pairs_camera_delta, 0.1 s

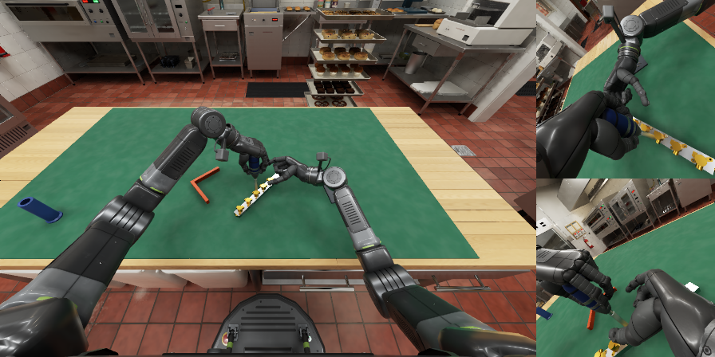R 3 -19 634, -93 33 13, -17 -75 64, 47, tips 15 5 124, 15 90 125, 7 44 74, -10 40 66, -21 39 59. L -46 -30 609, 0 62 78, -97 20 -16, 24, tips 18 -26 124, 24 -67 125, 5 -64 125, -10 -43 56, -22 -42 50. Base. Head 0 46. Camera 589, 0 -65 -76

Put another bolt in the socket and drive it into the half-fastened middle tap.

R: position x=-8 y=+2 z=+0 grip=-16 thumb thumb_x=+0 thumb_y=+14 thumb_z=+0 index index_x=+0 index_y=-12 index_z=+0 middle middle_x=+0 middle_y=+0 middle_z=+0 ring ring_x=+0 ring_y=+0 ring_z=+0 little little_x=+0 little_y=+0 little_z=+0 | L: position x=+0 y=-1 z=-1 grip=-15 thumb thumb_x=+0 thumb_y=-34 thumb_z=-14 index index_x=-3 index_y=+17 index_z=-5 middle middle_x=+0 middle_y=+14 middle_z=-6 ring ring_x=+0 ring_y=+1 ring_z=+0 little little_x=+0 little_y=+0 little_z=+0 | base forward=+0 left=+0 turn_left=+0.0
